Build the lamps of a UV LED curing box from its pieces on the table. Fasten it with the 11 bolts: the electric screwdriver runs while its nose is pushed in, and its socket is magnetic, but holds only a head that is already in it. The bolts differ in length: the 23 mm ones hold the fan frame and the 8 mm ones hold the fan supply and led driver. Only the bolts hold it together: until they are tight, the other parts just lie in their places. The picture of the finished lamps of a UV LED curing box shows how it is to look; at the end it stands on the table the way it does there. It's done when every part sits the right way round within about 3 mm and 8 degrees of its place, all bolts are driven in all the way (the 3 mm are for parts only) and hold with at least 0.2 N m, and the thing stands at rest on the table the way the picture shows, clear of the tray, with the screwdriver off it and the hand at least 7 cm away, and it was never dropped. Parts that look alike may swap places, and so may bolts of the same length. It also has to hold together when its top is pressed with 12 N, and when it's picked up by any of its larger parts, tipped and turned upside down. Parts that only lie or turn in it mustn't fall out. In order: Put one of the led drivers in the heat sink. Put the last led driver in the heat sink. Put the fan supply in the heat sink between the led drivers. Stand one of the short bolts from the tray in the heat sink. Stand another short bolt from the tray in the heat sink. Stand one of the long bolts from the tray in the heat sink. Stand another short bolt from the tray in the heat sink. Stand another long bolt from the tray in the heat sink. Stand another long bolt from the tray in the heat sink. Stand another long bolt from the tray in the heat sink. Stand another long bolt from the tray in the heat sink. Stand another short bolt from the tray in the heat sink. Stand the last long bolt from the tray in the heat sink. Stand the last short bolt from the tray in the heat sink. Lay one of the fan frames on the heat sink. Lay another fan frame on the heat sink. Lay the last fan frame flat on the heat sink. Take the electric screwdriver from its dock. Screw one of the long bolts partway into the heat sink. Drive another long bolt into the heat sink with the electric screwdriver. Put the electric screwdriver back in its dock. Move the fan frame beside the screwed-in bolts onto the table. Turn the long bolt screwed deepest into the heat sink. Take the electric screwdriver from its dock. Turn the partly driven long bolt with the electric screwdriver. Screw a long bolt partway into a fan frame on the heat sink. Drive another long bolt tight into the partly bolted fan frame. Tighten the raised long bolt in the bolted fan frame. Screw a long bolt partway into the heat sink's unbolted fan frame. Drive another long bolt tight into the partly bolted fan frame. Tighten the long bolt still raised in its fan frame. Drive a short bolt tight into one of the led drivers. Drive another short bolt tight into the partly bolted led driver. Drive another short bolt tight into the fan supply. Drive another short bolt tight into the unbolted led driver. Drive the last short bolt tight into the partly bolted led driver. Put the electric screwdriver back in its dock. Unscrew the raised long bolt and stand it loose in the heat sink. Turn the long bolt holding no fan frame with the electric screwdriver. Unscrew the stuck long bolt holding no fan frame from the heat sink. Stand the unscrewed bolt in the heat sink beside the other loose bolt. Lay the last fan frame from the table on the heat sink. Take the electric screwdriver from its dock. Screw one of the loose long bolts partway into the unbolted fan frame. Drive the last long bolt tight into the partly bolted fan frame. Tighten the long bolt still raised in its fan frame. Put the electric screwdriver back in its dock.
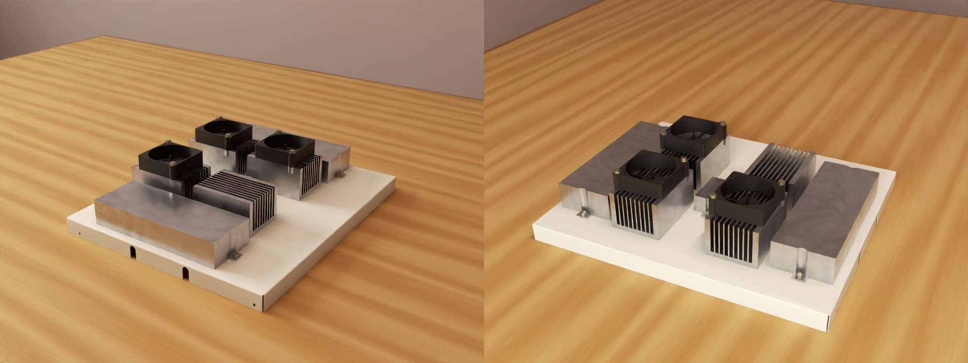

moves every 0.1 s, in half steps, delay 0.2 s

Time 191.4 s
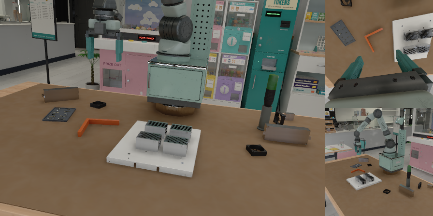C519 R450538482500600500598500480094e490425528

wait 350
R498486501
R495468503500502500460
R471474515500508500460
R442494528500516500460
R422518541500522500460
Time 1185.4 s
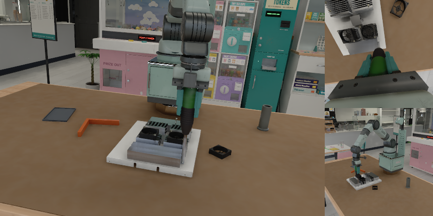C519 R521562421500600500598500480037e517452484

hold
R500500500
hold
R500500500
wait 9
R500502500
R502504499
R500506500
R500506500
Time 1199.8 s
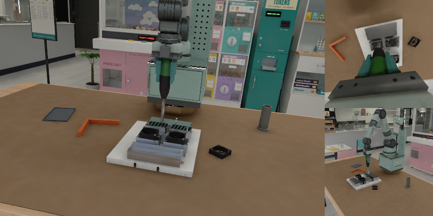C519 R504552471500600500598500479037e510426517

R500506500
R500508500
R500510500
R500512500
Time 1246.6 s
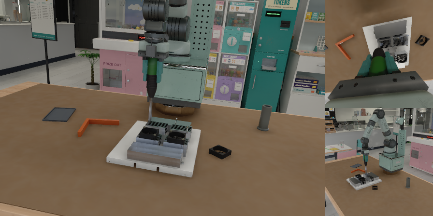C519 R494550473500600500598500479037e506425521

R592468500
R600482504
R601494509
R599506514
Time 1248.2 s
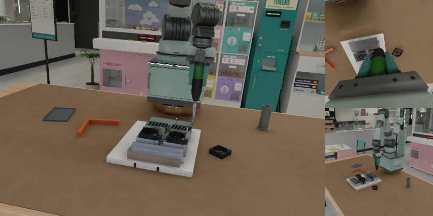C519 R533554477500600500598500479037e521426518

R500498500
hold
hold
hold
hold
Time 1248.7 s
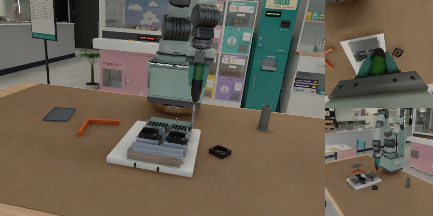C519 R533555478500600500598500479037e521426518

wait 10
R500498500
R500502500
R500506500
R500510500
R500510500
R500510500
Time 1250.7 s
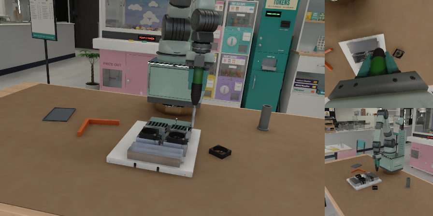C519 R533559478500600500598500479037e522428514

R500508500
R499508498
R499508498
R500508500
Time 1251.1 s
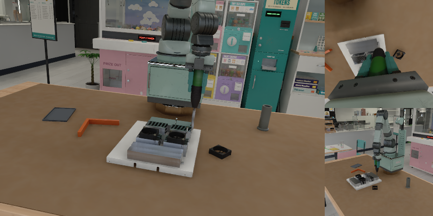C519 R533561478500600500598500479037e522429512

R500498500
R500496500
hold
hold
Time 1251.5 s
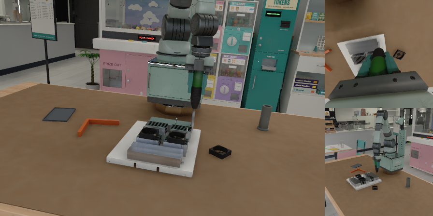C519 R533561477500600500598500479037e522429512

hold
hold
hold
hold
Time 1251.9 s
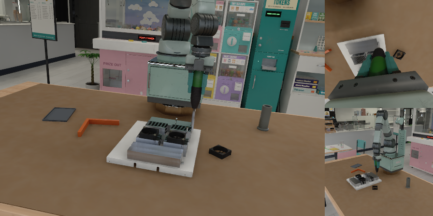C519 R533561478500600500598500479037e522429512

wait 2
R498500501
hold
R497500499
R497498499500500500500
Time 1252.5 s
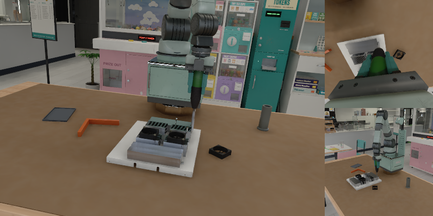C519 R533561478500600500598500479037e522429512

R496500501
hold
R497498499
hold
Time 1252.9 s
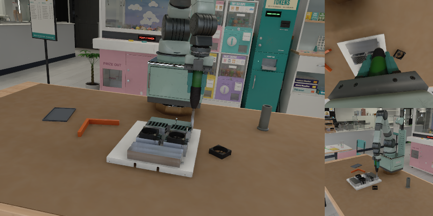C519 R533561478500600500598500479037e521429512

R500498500
R502500499
R503500501
R502500499
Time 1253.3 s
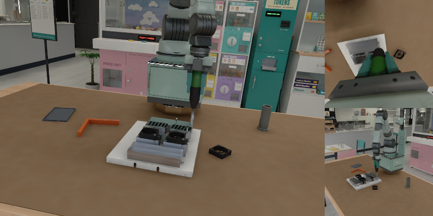C519 R533561478500600500598500479037e522429511

hold
R500500500
hold
R500500500
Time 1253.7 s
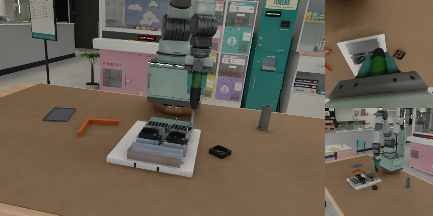C519 R533562478500600500598500479037e522429511

hold
R500500500
hold
hold
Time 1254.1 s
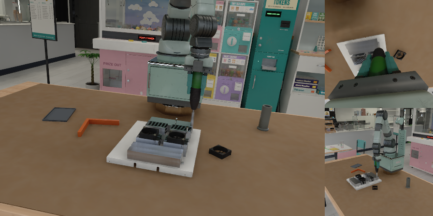C519 R533562478500600500598500479037e522430511

hold
hold
hold
hold
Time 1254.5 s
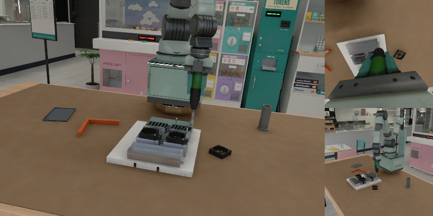C519 R533562478500600500598500479037e522430511

hold
hold
hold
hold
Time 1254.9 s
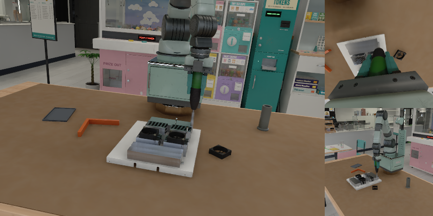C519 R533562478500600500598500479037e522430511

hold
R500502500
R500504500
hold
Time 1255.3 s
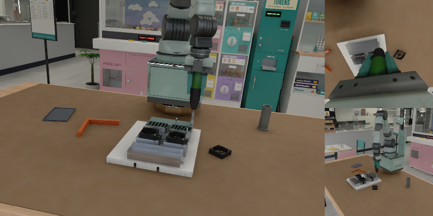C519 R533562478500600500598500479037e522430511

R500504500
hold
R500506500
hold
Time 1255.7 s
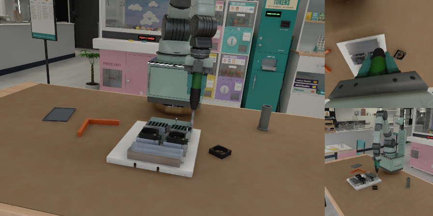C519 R533563478500600500598500479037e522430510

hold
hold
R500506500
hold
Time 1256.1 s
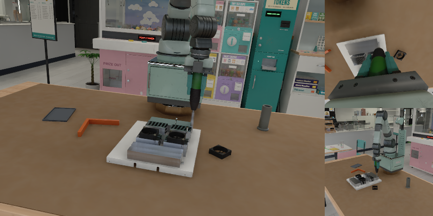C519 R533563478500600500598500479037e522430510

hold
hold
hold
R500506500
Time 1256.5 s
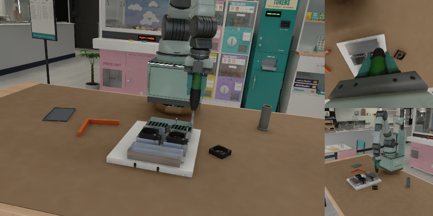C519 R533563478500600500598500479037e522430510

hold
hold
R500506500
hold
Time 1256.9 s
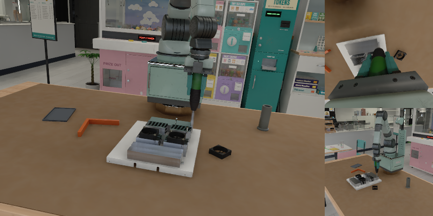C519 R533563478500600500598500479037e522430510

hold
hold
R500506500
hold
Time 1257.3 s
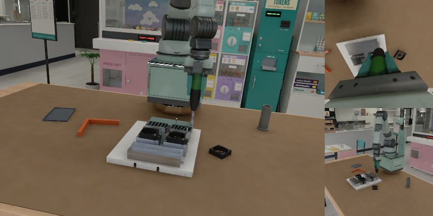C519 R533563478500600500598500479037e522430510

hold
R500506500
hold
hold
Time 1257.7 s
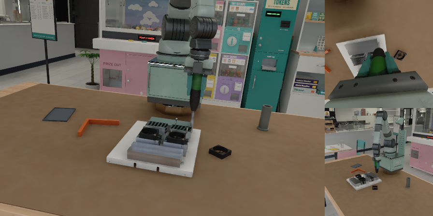C519 R533564478500600500598500479037e522430509

hold
R501506502
hold
R500506500
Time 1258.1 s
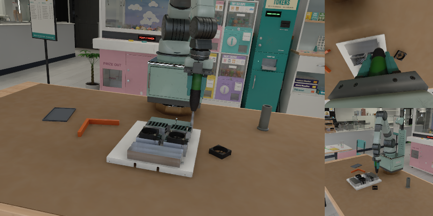C519 R533564478500600500598500479037e523431509

R500506500
hold
hold
hold
